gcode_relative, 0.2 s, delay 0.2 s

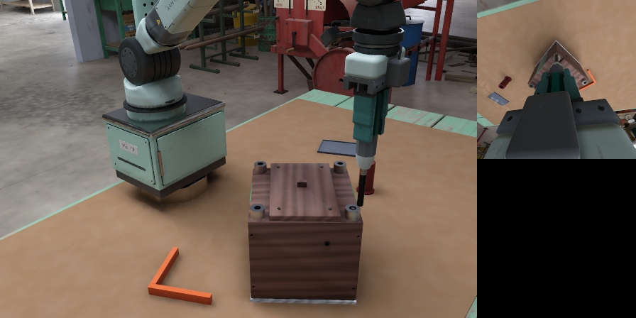R 613 -88 359, 0 0 -100, -1 -100 0, 29. Camera 890 -694 634, -61 66 -45, 75 66 -4

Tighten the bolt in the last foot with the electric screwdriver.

G91 G1 X0.0 Y0.0 Z0.0 A0.0 B0.0 C0.0 S0.1
